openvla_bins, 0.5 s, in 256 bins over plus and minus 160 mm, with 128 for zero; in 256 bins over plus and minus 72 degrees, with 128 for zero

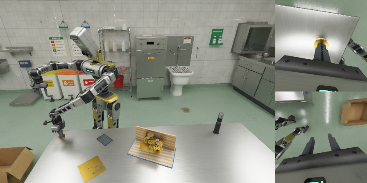R -851 30 1309, 1 89 45, -97 12 -22, 45. L -617 352 1177, 1 89 45, 4 -45 89, 4. Base. Camera 1650, 0 -90 -44

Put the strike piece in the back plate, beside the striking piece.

128 128 128 128 128 128 105 127 95 112 128 128 128 0 128 128 128
